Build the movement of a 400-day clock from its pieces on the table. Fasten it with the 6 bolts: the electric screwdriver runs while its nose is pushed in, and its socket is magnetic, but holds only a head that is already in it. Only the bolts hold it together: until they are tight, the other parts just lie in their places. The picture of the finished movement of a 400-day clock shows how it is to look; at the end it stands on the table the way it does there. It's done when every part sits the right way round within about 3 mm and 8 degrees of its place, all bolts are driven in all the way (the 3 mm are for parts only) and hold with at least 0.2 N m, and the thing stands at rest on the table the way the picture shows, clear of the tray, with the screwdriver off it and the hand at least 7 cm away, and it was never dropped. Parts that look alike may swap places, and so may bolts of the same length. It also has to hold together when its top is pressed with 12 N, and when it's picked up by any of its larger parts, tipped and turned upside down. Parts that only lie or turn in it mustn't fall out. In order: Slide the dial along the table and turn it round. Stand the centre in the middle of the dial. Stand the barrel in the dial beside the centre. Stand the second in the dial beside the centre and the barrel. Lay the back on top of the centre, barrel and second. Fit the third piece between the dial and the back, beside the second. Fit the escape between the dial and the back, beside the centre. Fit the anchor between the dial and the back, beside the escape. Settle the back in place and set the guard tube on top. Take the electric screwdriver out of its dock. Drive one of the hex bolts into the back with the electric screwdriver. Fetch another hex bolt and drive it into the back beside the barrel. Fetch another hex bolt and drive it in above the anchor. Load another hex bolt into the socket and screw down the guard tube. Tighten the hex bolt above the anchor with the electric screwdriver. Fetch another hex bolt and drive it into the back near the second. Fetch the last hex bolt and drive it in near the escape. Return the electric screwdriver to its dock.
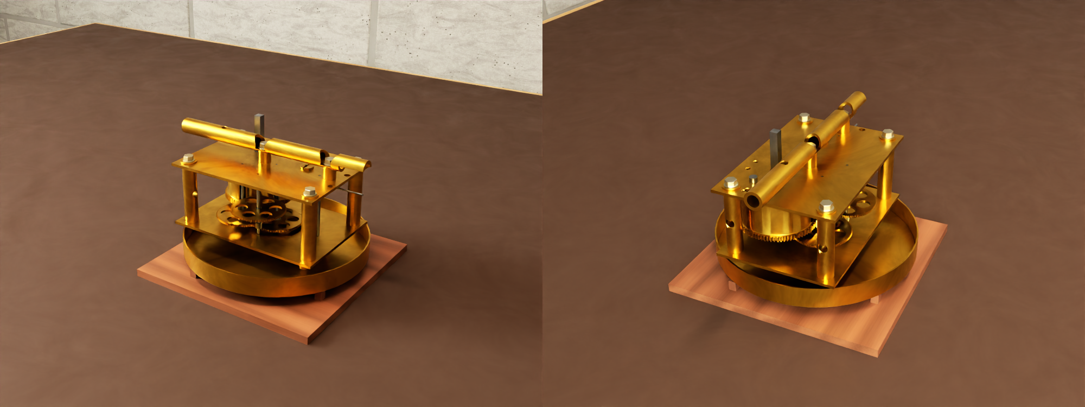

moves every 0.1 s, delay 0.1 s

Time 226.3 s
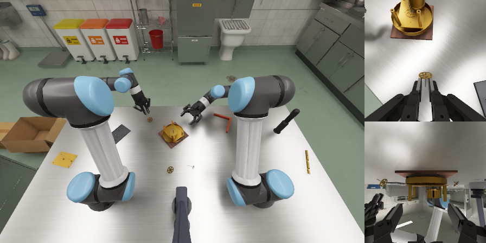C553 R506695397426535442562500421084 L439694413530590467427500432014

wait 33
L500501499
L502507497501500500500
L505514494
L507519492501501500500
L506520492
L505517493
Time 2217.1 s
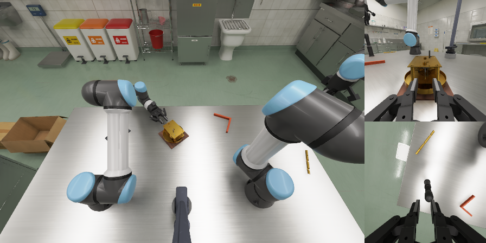C553 R679635377500600501404500473022 L470699399564504424423501436030

R530527468499518499500
R527534473499516499500
R523540476500514499500
R520543477500513499500
R517544477499512499500
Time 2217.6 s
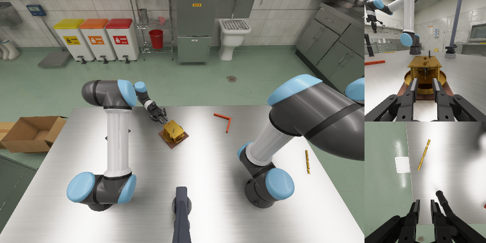C553 R694652361500600501400500504022 L470699399564504423423501436030

R515544476499512499500
R511544474500512499500
R506545473500513499500
R502544473500513499500
R499543473500512499500
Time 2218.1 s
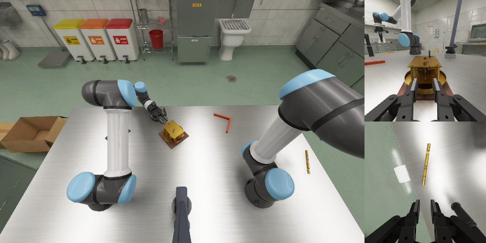C553 R700676346500600500404500528022 L470699399564504424423501436030

R498539479500509499500
R499534489499505499500
R500526496499502500500
R501520499
R501512500500500499500
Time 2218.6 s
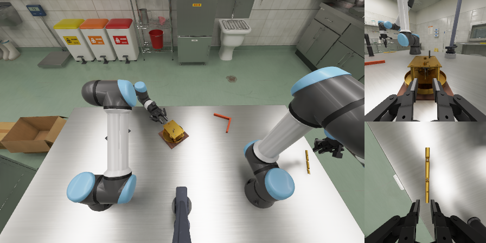C553 R699694339499600500408499540022 L470699399564504423423501436030

hold
hold
hold
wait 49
R498506500
R496513499
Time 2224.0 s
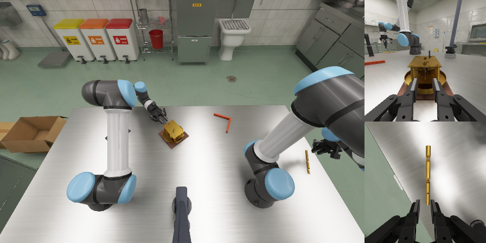C553 R700696339500600500408500540022 L470699399564504423423501436030

R495519498499500501500
R496520498
R496519499
R497516499
R499512500
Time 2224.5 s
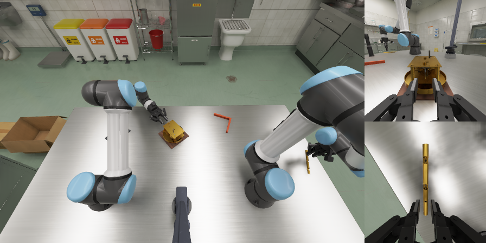C553 R697706338499600499408500540022 L470699399564504423423501436030

R500509500
R500506500
R500504499
R500503499
hold
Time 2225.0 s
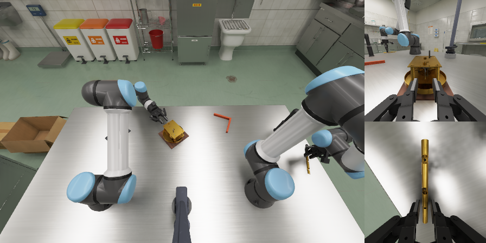C553 R697710338499600499408500540022 L470699399564504423423501436030

hold
hold
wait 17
R500500500500500500478
hold
hold
